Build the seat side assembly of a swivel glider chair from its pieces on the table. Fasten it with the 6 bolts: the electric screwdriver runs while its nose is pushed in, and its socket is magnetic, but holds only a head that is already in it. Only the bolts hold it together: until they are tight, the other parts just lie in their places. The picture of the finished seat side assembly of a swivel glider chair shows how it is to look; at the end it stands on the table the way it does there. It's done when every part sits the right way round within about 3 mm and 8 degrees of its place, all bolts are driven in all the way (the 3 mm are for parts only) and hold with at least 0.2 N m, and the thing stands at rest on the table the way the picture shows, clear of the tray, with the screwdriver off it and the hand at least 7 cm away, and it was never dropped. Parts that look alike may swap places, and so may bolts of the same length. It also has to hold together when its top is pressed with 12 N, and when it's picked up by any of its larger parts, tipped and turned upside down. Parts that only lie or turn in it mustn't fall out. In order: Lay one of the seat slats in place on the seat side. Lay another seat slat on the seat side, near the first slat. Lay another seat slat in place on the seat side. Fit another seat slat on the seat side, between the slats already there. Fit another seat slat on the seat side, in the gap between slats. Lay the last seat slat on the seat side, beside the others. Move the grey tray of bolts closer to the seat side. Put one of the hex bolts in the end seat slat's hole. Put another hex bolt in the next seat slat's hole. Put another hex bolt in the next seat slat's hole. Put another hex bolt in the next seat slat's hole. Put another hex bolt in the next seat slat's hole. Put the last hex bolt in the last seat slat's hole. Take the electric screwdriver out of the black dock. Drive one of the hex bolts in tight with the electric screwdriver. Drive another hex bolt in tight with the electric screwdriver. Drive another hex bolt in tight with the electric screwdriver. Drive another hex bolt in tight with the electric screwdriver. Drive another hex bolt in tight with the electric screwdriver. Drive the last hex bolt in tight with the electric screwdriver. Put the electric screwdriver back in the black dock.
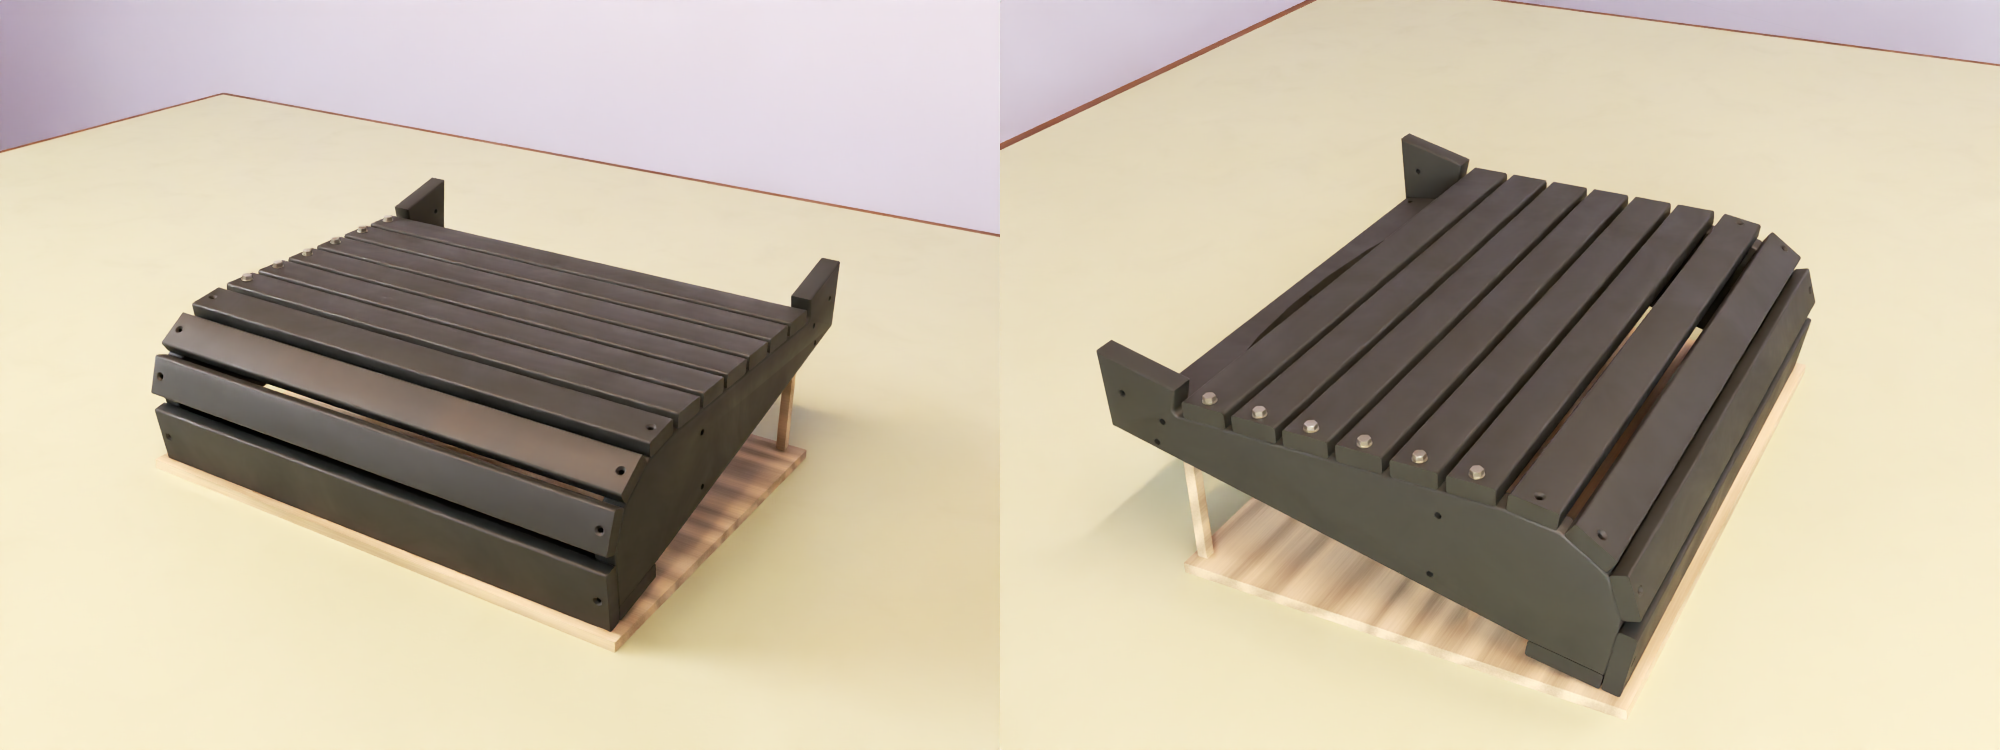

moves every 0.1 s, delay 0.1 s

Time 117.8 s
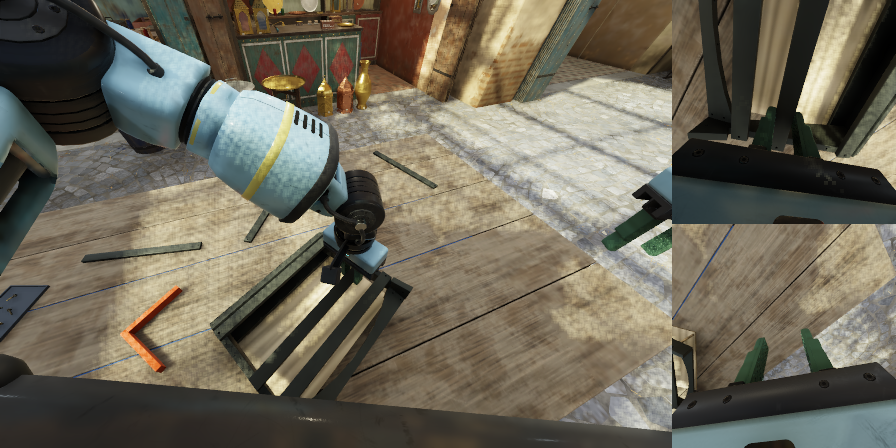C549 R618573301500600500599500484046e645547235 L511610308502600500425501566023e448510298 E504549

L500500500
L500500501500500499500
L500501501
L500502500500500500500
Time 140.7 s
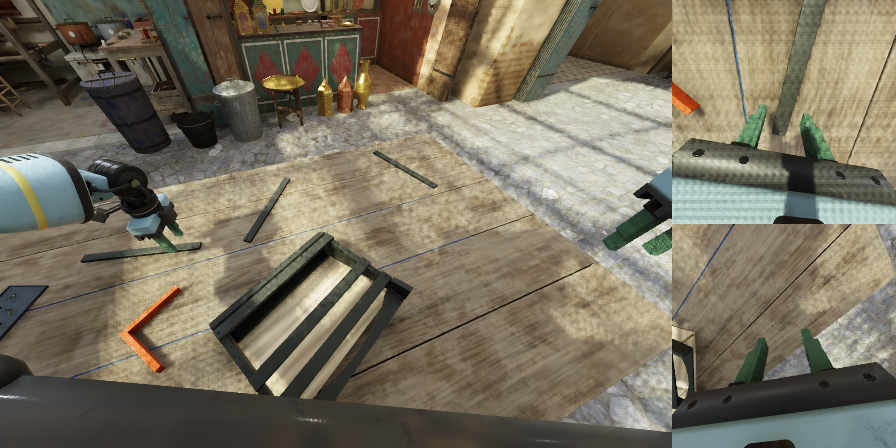C549 R618573301500600500599500484046e645547235 L391625342500600500485500599046e373540273 E504549

L461494494500501500500
L453497494
L450500493e493501489
L449501492
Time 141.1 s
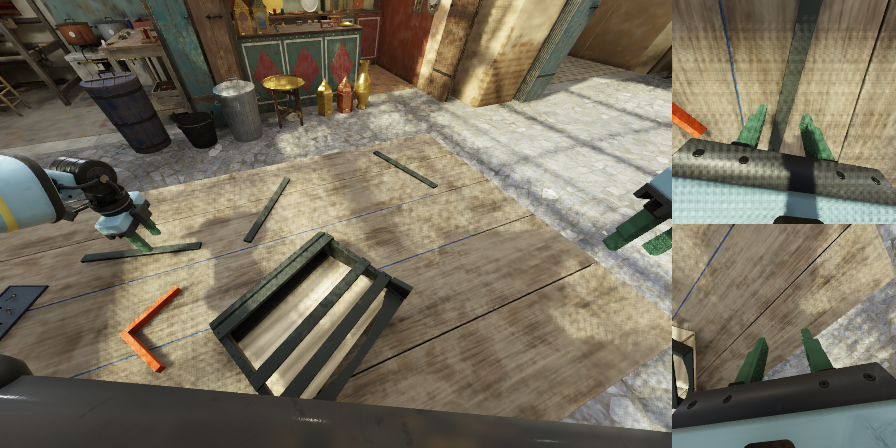C549 R618573301500600500599500484046e645547235 L375622340500600500486500599046e370541268 E504549

L449500492
L449501492
L451501494
L456503495
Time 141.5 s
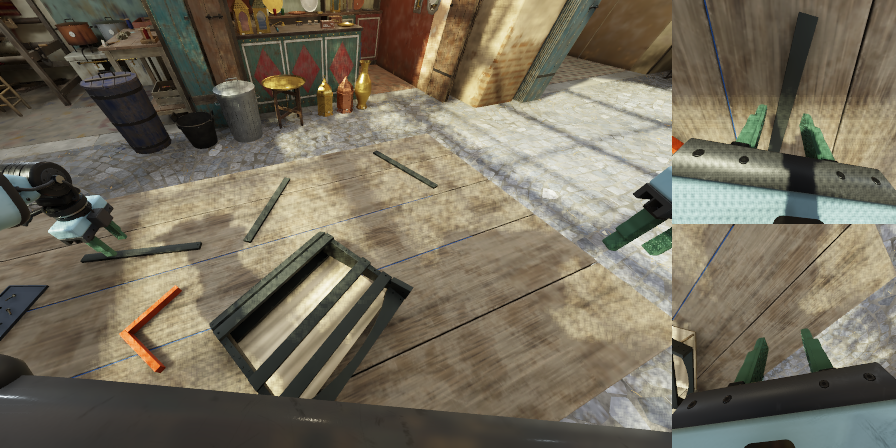C549 R618573301500600500599500484046e645547235 L353623337500600500486500599046e368543265 E504549

L465506496
L476509497
L488509499
L495507500
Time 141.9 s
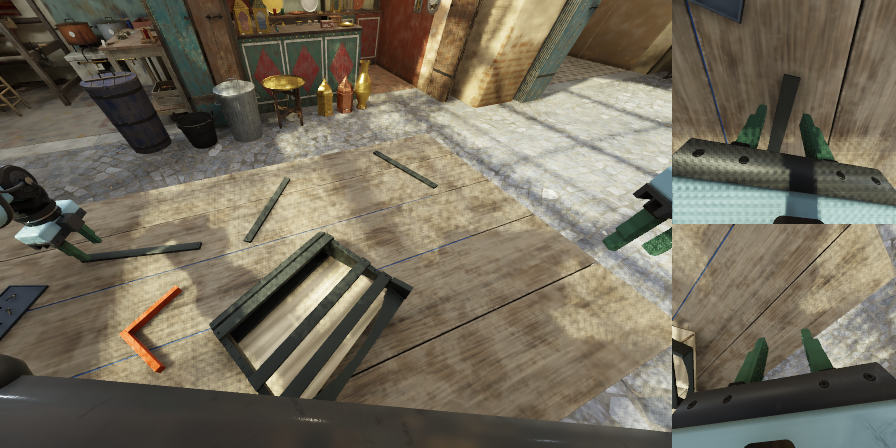C549 R618573301500600500599500484046e645547235 L338625335500600500486500599046e370547269 E504549

hold
L499501500
hold
hold
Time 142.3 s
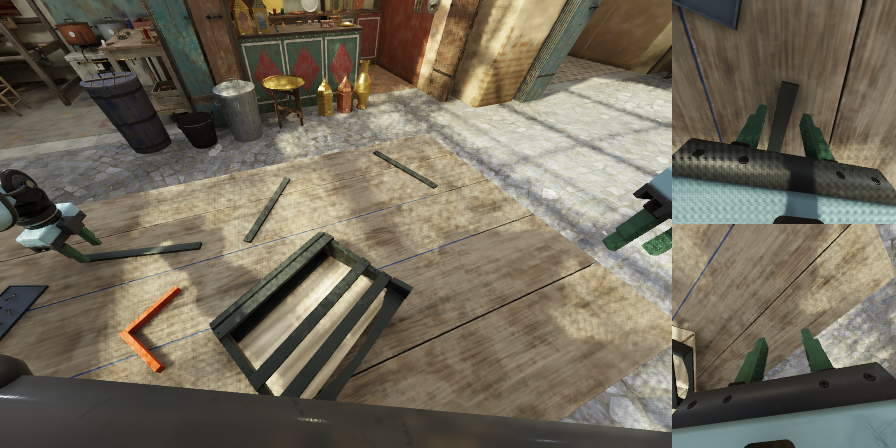C549 R618573301500600500599500484046e645547235 L337627335500600500486500599046e371549270 E504549

hold
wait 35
L502497500
L505493501
L513491502
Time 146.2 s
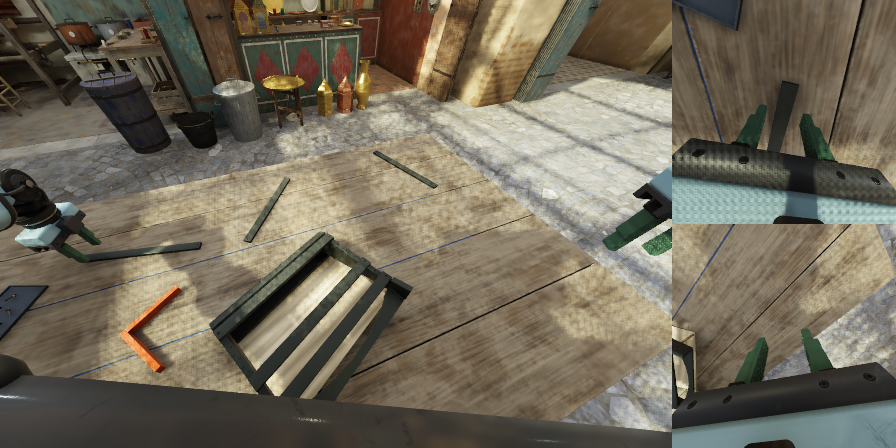C549 R618573301500600500599500484046e645547235 L337626335499600500486500599046e371548270 E504549

L524490504
L536493506e495486492
L545496507
L550499507
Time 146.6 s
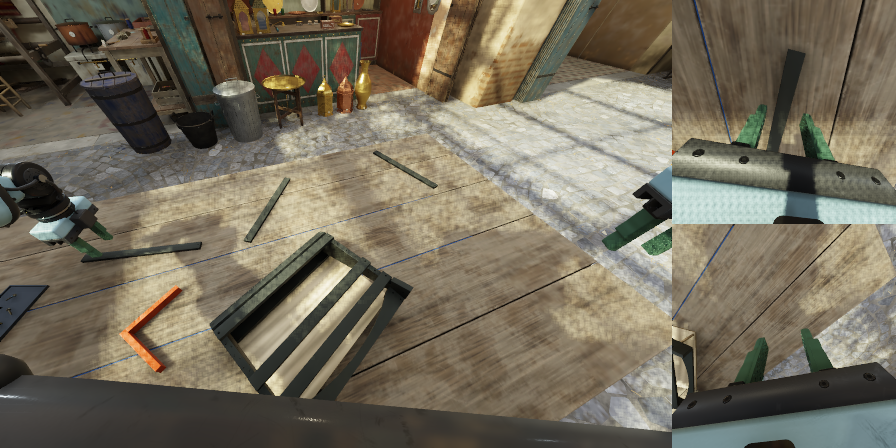C549 R618573301500600500599500484046e645547235 L349623337499600500486500599046e369544267 E504549

L551500508
L552500508
L552500508e507493510
L550501507500500500500
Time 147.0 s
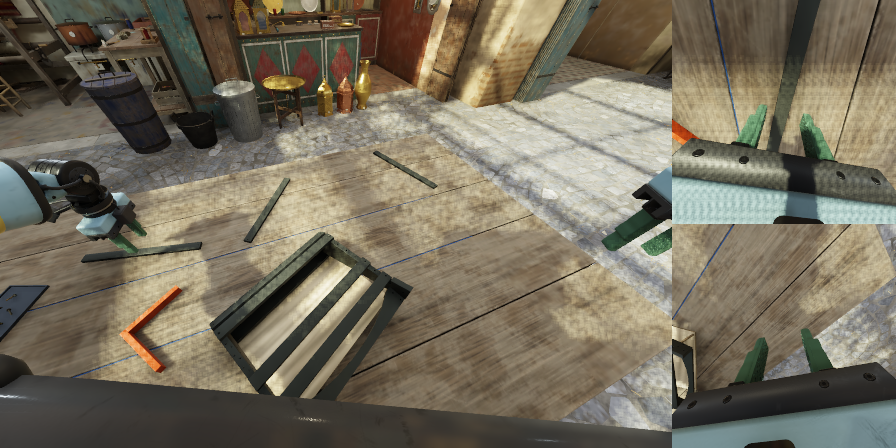C549 R618573301500600500599500484046e645547235 L371623340499600500486500599046e369541267 E504549

L546503506
L537507505
L527509504
L515509503
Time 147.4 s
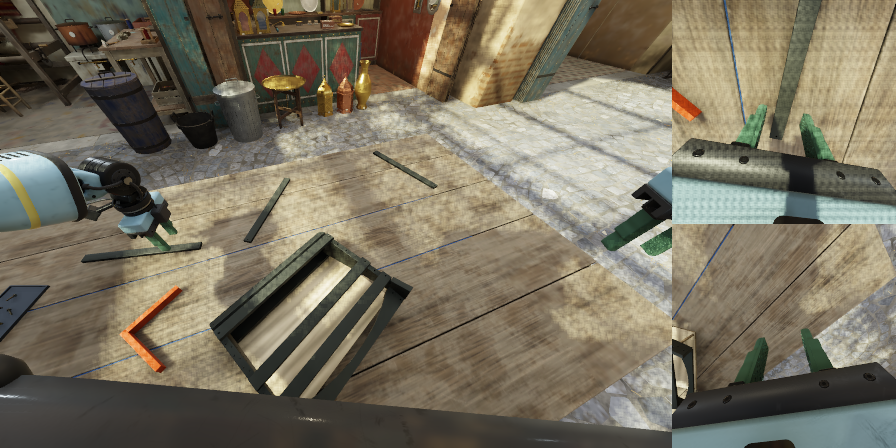C549 R618573301500600500599500484046e645547235 L389625343499600500486500599046e373540273 E504549

L506508501
hold
L500501500
hold
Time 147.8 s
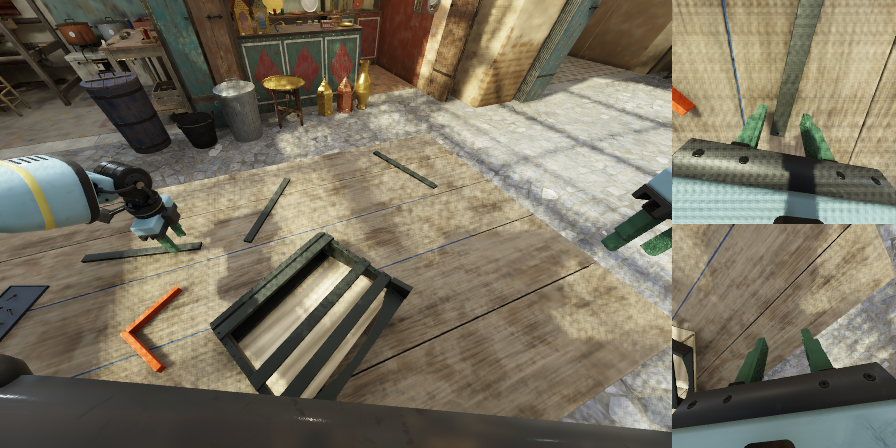C549 R618573301500600500599500484046e645547235 L392627343500600500486500599046e375541275 E504549

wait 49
L499502500
L498504500
L498506499
L498506499
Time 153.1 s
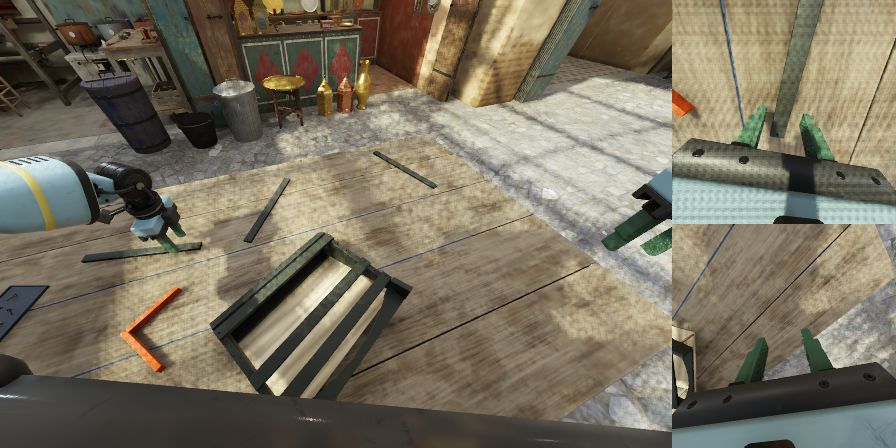C549 R618573301500600500599500484046e645547235 L391628343500600500486500599046e375542275 E504549

L498506499
L498505499
L499505500
L499505500
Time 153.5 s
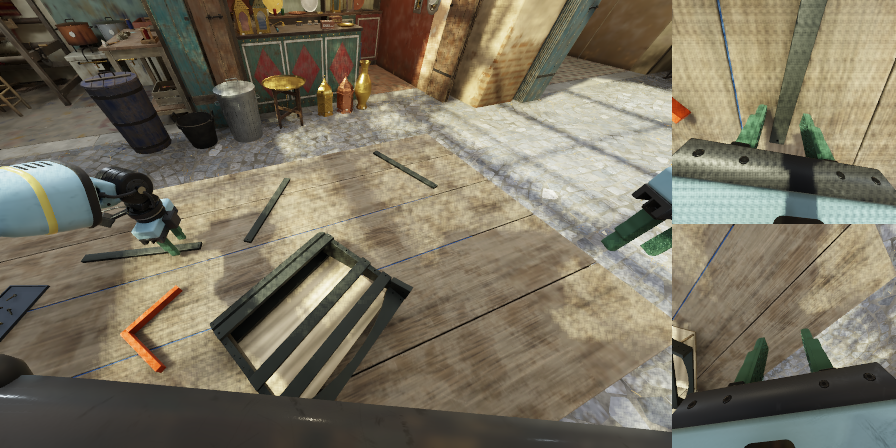C549 R618573301500600500599500484046e645547235 L390631343500600500486500599046e375543275 E504549

L500505500
L500505500500499500500
L500504500
L500504500
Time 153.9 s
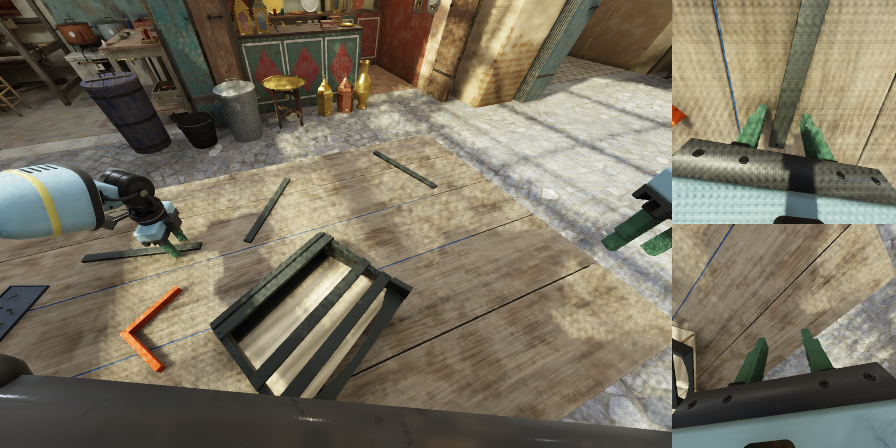C549 R618573301500600500599500484046e645547235 L390633343500600500485500599046e375544275 E504549

L500504500
L500504500
L500504501
L500500500
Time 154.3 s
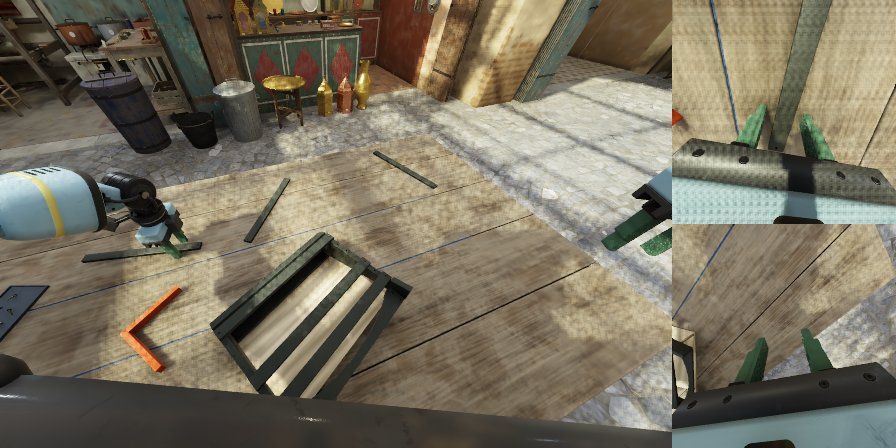C549 R618573301500600500599500484046e645547235 L390634343500600500485500599046e375544276 E504549

hold
hold
hold
hold
hold
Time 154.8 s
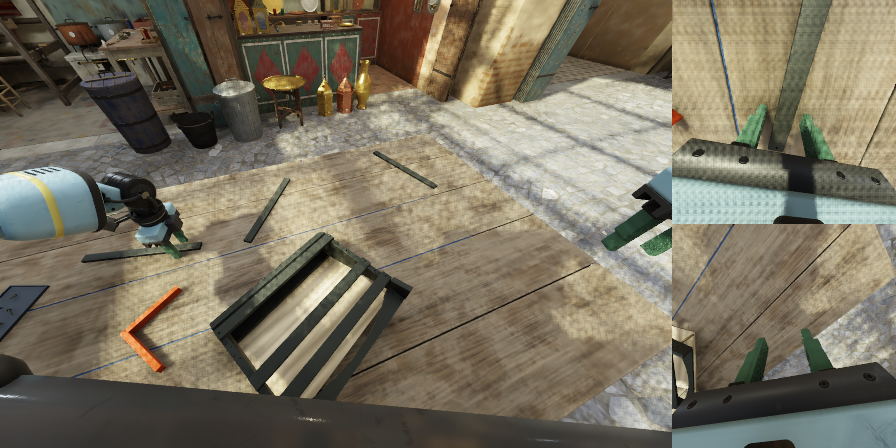C549 R618573301500600500599500484046e645547235 L390634343500600500485500599046e375544276 E504549

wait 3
L500499501
L500498501500500500460
L500499500500500500460
L500500500500500500460
L500500500500500500472
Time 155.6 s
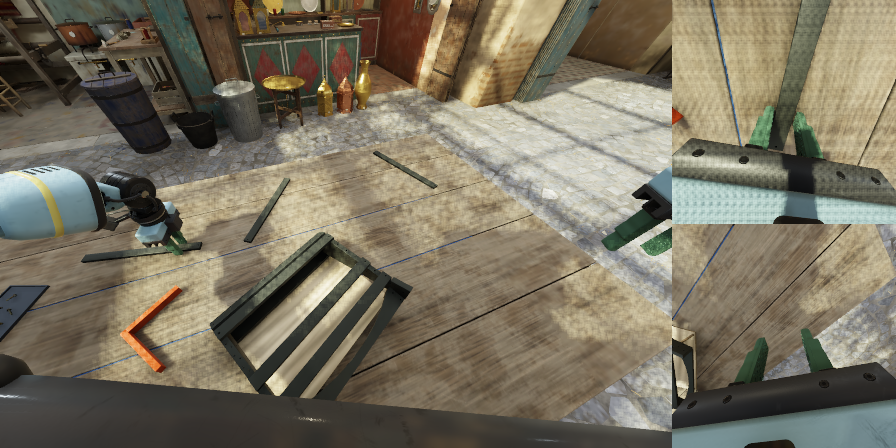C549 R618573301500600500599500484046e645547235 L390634343500600500485500599023e375544276 E504549

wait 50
L500498500
L500494500
L500487500
L500478500
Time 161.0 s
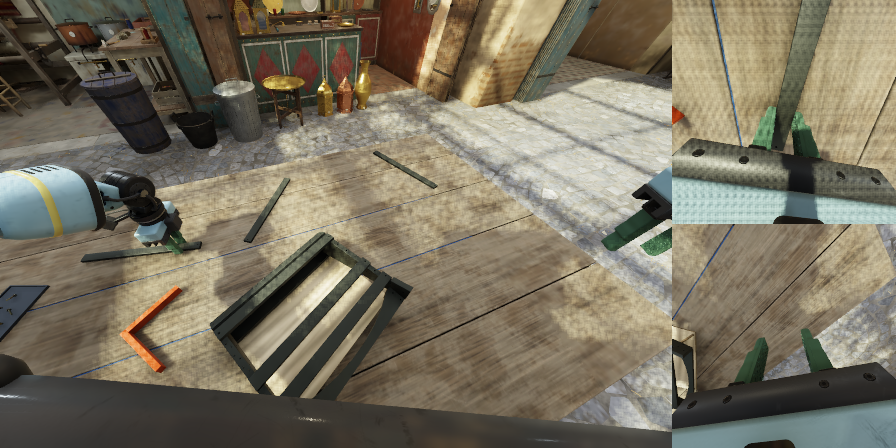C549 R618573301500600500599500484046e645547235 L390633343500600500485500599023e375544275 E504549

L500470500
L500465500
L500462500
L499461500
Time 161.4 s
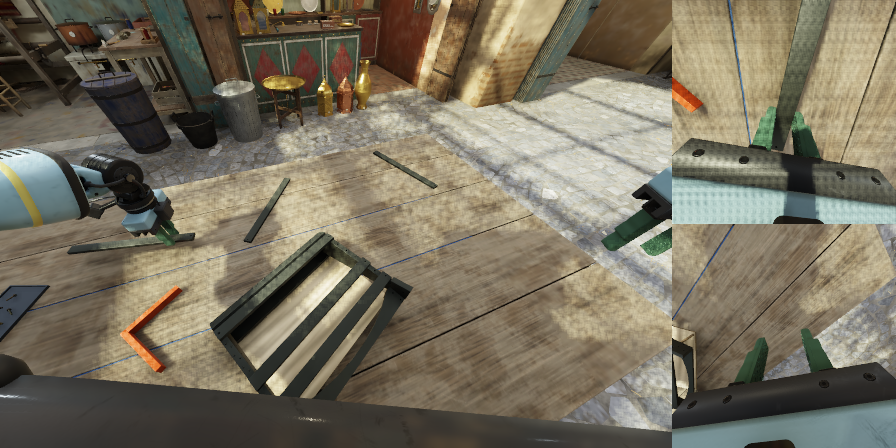C549 R618573301500600500599500484046e645547235 L390621343500600500485499599023e373539272 E504549

L501463500
L504465499e499485496
Re500500500 L511471497500498500500
L522478495500496500500e501489499
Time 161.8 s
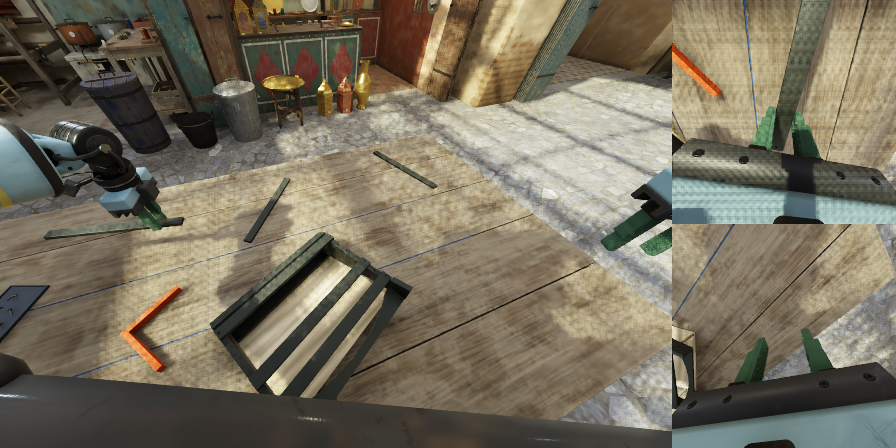C549 R618574301500600500599500484046e645547235 L391606343500600500485500599023e371535270 E504549

Re500504502 L533489491499494501500
L544491492500493500500e507490507
L548502488499491500500
L551497490501491500500
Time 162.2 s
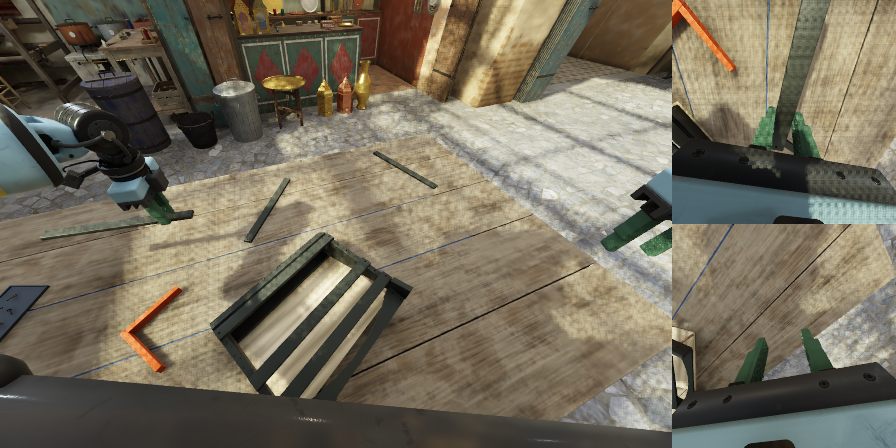C549 R618573301500600499599500484046e645547235 L404599340499600500476500597023e372531271 E504549

L550502487499491500500
L551500488500491500500e516493516
L551500488500491500500
L550499487500491500500
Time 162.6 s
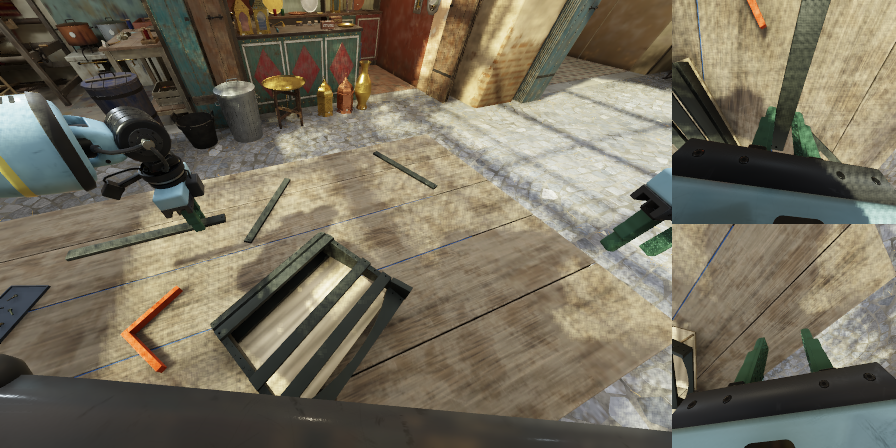C549 R618573301500600500599500484046e645547235 L426598335500600500463499593023e378528276 E504549

L550498488500491499500
L550502487499491500500e526492521
L551501488499491500500
L551501488500491500500
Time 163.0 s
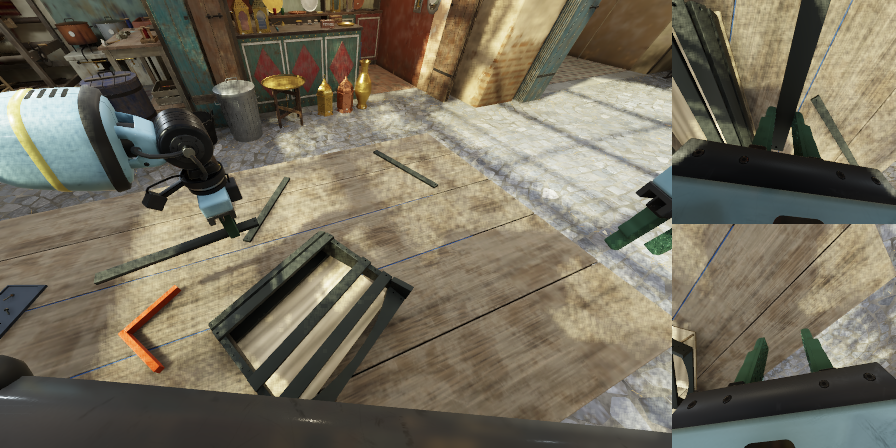C549 R618572301500600500599500484046e645547235 L447598329500600500451500587023e387525285 E504549

L550502487500491500500
L550499488500491500500e536493518
Re500501500 L550498489500491500500
L549499489500491500500
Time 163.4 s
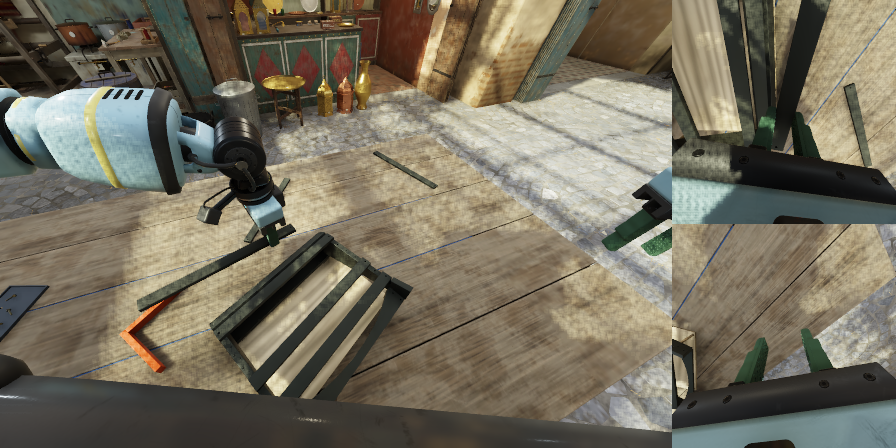C549 R618572301500600500599500484046e645547235 L469598324500600500439500579023e402522293 E504549

L550498489500491499500
L546505487499491500500
L542503490500492500500
L533507492500494500500
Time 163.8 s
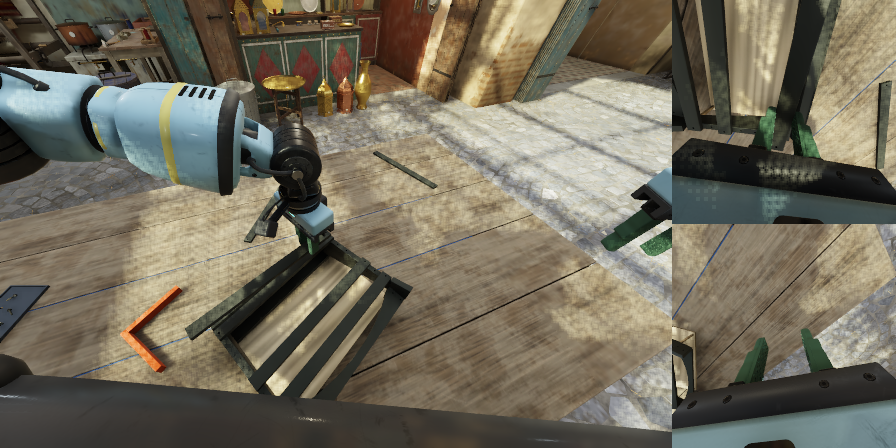C549 R618573301500600500599500484046e645547235 L490599320500600500429500570023e419521300 E504549

L521510494500497500500
L510509497500499500500
L504507499
hold
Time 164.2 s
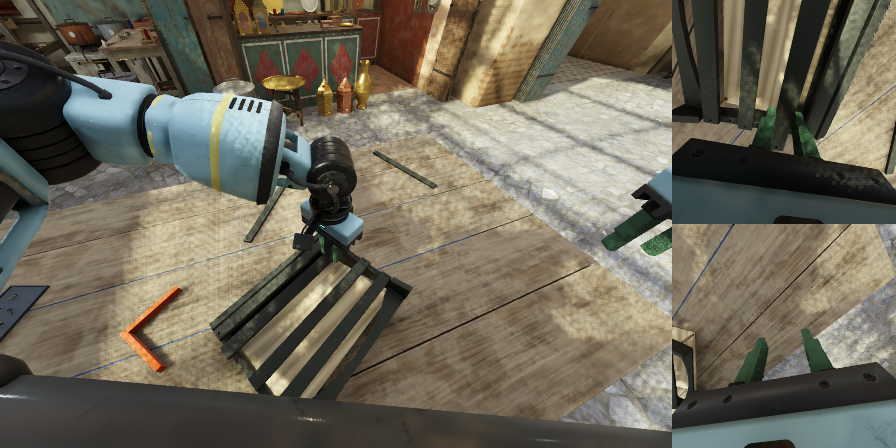C549 R618573301500600500599500484046e645547235 L500602317500600500425500566023e429523302 E504549

hold
hold
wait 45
L499500500
L499501500
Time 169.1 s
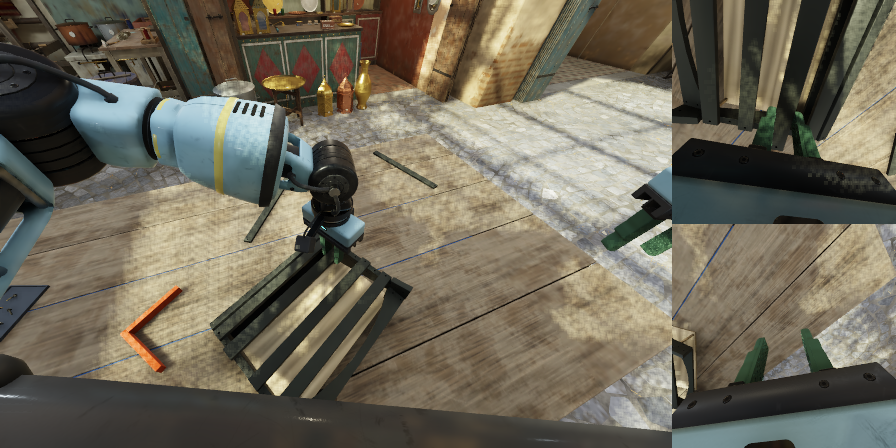C549 R618573301500600500599500484046e645547235 L501603317500600500425500566023e429523302 E504549

L499502500
L500503500
L500506500
L500510500
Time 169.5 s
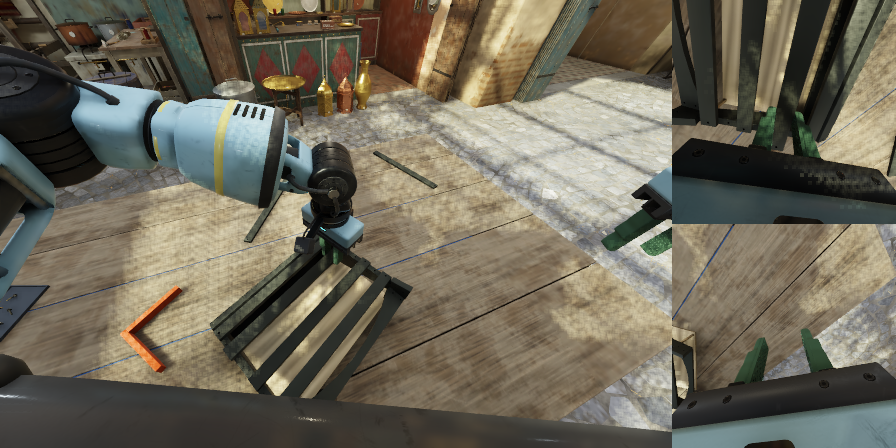C549 R618573301500600500599500484046e645547235 L500604317500600500425500566023e429524302 E504549

L500511500500499499500
L500511500
L500508500501500499500
L500504500
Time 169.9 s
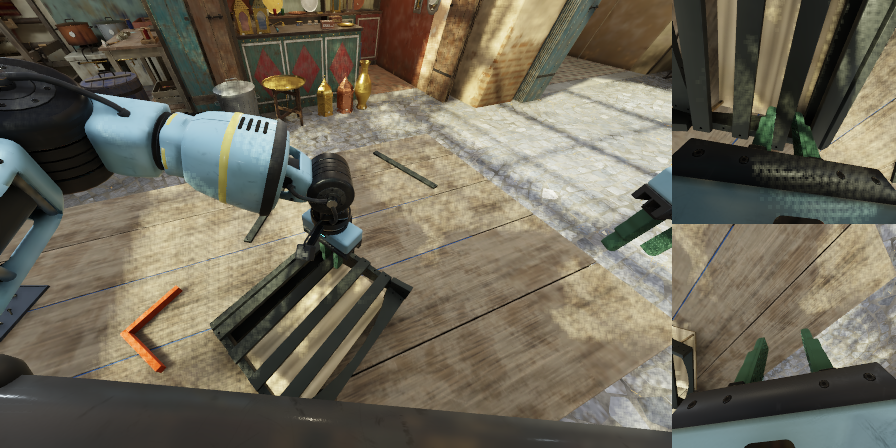C549 R618573301500600500599500484046e645547235 L500609317501600500424501565023e429526303 E504549

L500501500501500500500
L500501500
hold
L500500500501501499500
L500501500500501499500
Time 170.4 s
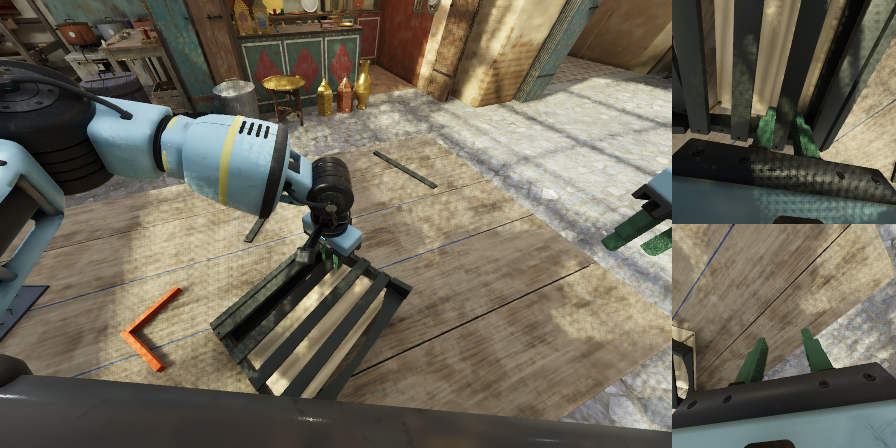C549 R618573301500600500599500484046e645547235 L500610317501600501424500565023e429527303 E504549

L500502500500500500500
L500503500499500501500
hold
L500501500
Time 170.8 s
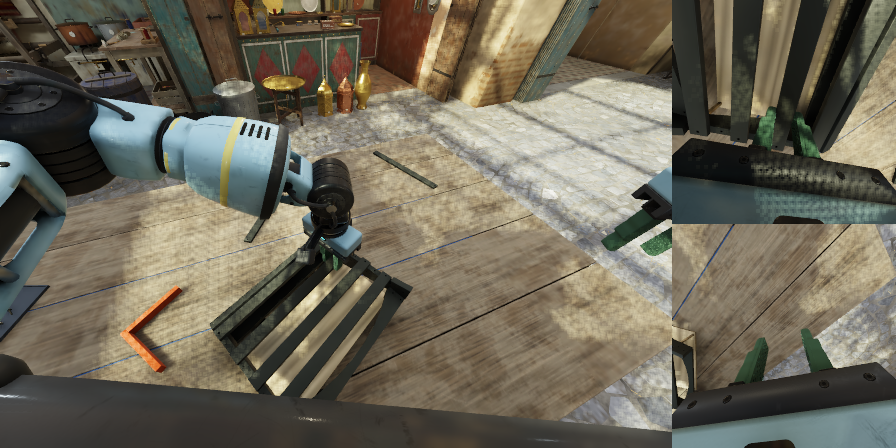C549 R618573301500600500599500484046e645547235 L500610317501600500425500566023e429527303 E504549

hold
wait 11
L500500500500500500514
L500500500500500500506
hold
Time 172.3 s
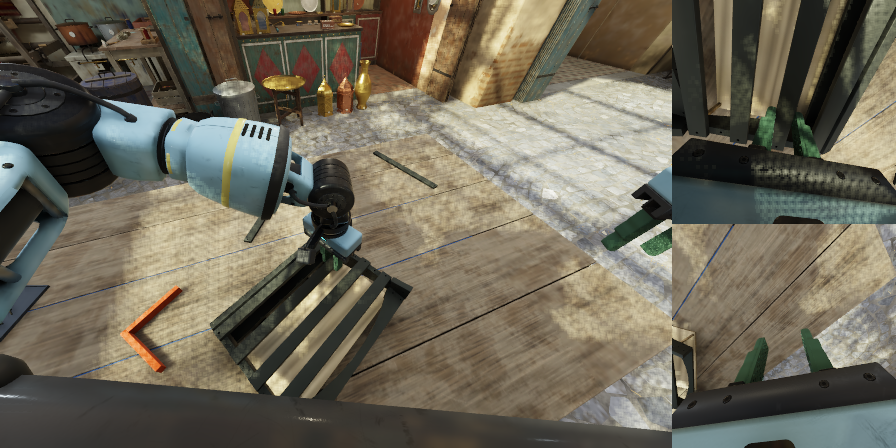C549 R618573301500600500599500484046e645547235 L500611317500600500425500566029e429528303 E504549

hold
hold
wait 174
L500498500
L500494500
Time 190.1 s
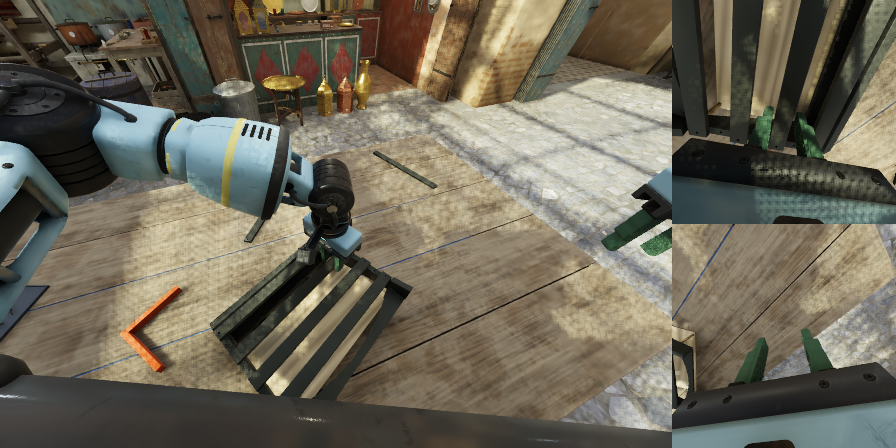C549 R618573301500600500599500484046e645547235 L500611317500600500425500566029e429528303 E504549

L499488501500502500500
L496481503500505500500
L490479507500511500500
L484483512500521500500
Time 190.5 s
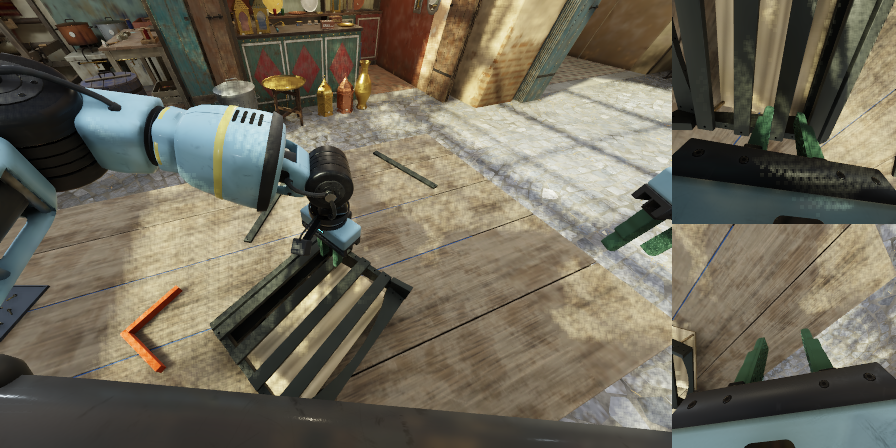C549 R618573301500600500599500484046e645547235 L499605318501600500428500570029e428525302 E504549

L476490517500530501517
L471496521500536500500e478502496
L468499523500540500500
L467500523500542500500
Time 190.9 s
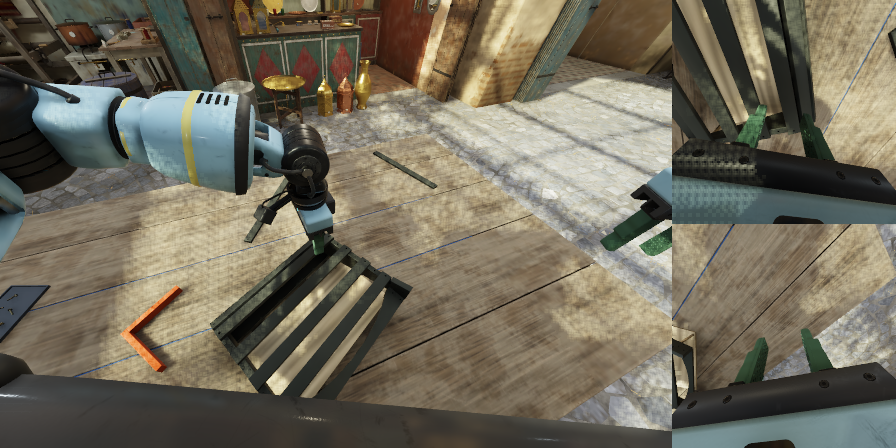C549 R618573301500600500599500484046e645547235 L489601326500600500467500594046e419525301 E504549

L466501523500543500500
L467500523500543500500
L467500523500542501500
L468500524501542501500
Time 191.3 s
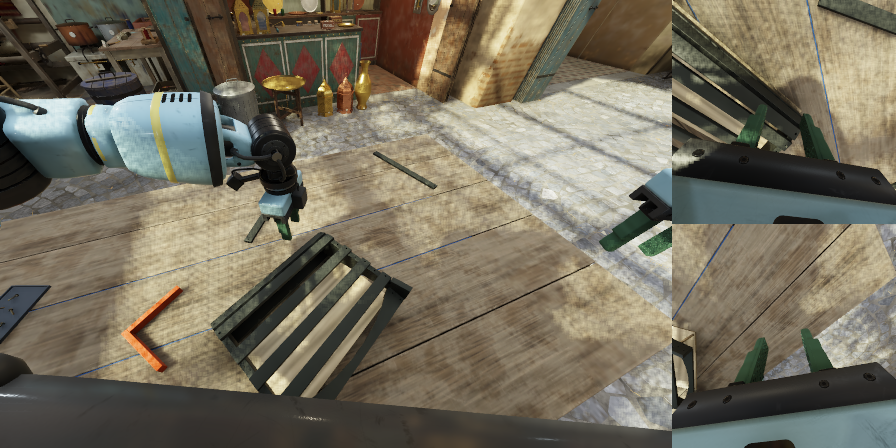C549 R618574301500600500599500484046e645547235 L474602336500600500528500596046e409529299 E504549

L468500524500542500500e486504495
Re500503501 L467500523500542500500
L467500523500542500500
L468498524501543500500
